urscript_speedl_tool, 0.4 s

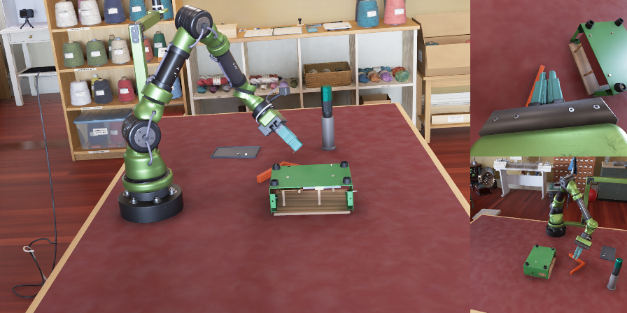R 127 587 1694, 62 68 -38, -24 -30 -92, 6. Camera 680, -3 34 94, 100 8 0

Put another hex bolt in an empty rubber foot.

speedl(in_tool([0.131, 0.159, 0.110, -0.23, 0.62, 0.48]), a=5)
rq_move(255)
